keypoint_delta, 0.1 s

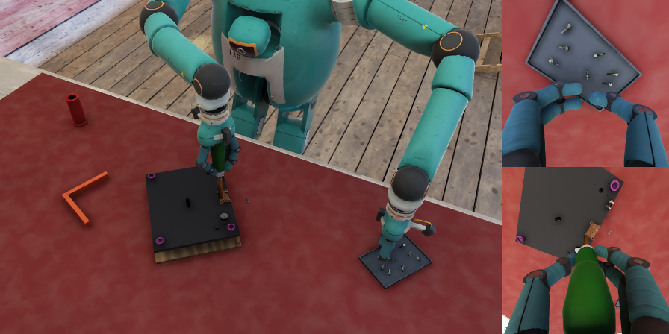R -70 732 737, 1 100 -1, 74 0 68, 18, tips 0 -18 145, 12 20 146, -12 15 147. L 327 892 615, 0 100 0, -43 0 -90, 8, tips 0 13 129, 12 -12 131, -12 -12 131. Base. Camera 918, 0 70 71, 100 -1 0

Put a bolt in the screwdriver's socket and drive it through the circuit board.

R500499500511500510489500490t500522490i500477490m500486494 L513507493503501505498501497t500500500i500500500m500500500 B500500500
